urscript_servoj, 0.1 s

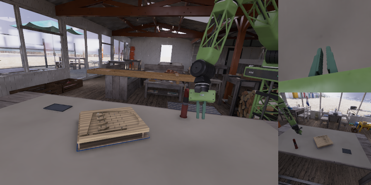R joints -16 59 106 91 20 -129, 846 316 103, 15 40 -90, 85 -51 -8, 12. Torso joints 816. Base. Camera 1243 831 379, -19 -95 -26, -98 18 5
servoj([-0.2831, 1.0279, 1.8434, 1.5816, 0.3527, -2.2587])
rq_move(226)
set_torso([0.816])
set_base([0.000, 0.000, 0.0000])

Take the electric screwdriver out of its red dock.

servoj([-0.2819, 1.0276, 1.8435, 1.5775, 0.3540, -2.2556])
set_base([-0.027, 0.011, -0.0081])
